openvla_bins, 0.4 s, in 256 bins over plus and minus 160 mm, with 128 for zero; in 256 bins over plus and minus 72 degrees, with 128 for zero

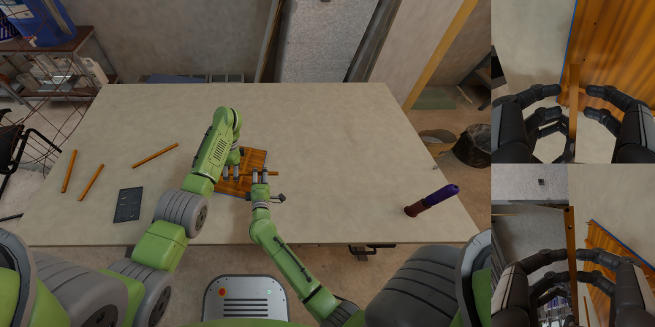R 53 34 816, 1 -71 70, -1 70 71, 7, tips 18 -13 129, 18 10 128, -18 11 128, -18 -11 128. L -51 42 813, 2 69 72, 2 -72 69, 32, tips 18 24 131, 18 -24 131, -18 -24 131, -18 24 131. Base. Head 0 56. Camera 1559, 0 -56 -83

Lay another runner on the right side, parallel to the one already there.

128 128 128 128 128 128 0 128 128 128 128 128 128 128 128 128 128 128 128 128 131 131 128 128 128 65 128 128 128 128 128 128 128 128 128 128 128 128 128 128 128 128 128
